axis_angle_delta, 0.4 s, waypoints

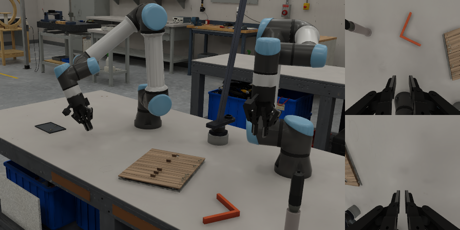R 467 -412 96, -19 38 -91, 15 -90 -41, 10. L 399 432 270, 1 1 -100, 0 -100 -1, 28. Camera 1555 1042 698, -72 -62 -29, -66 75 3

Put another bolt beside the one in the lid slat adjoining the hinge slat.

right position: -1.0 -16.2 -1.1; rotation: -0.71 -0.65 0.26 14.8
left position: 0.0 0.0 0.0
